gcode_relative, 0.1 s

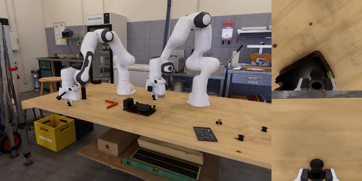R 595 -542 786, 0 0 -100, -1 -100 0, 27. L 376 96 872, -1 0 -100, 57 82 0, 27. Camera 1516 540 1229, -86 -45 -25, -47 88 0

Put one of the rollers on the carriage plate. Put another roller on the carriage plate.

T1 G91 G1 X0.0 Y0.0 Z0.0 A0.0 B0.0 C0.0 S0.0
T2 G91 G1 X-0.1 Y0.0 Z-4.0 A0.0 B0.0 C0.0 S0.4
